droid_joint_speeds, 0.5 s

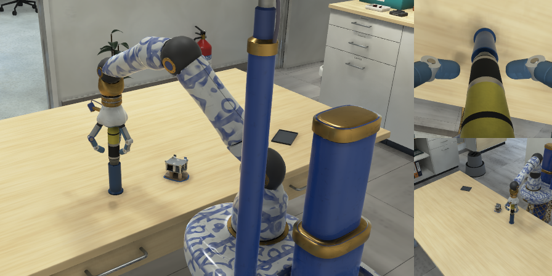R joints -37 35 -30 87 19 63 108, 547 152 150, 0 1 -100, -25 -97 -1, 54, tips 0 -35 136, 30 17 136, -30 18 136. Torso joints 455. Base. Camera -744 821 884, 70 -56 -43, -61 -79 3

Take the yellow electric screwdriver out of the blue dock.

[0.01, 0.04, 0.02, 0.02, 0.02, -0.06, -0.01, 0.62, 0.000, 0.000, 0.000, 0.000, 0.000, 0.000, 0.000, 0.000, 0.000, 0.000, 0.000, 0.000, 0.000]
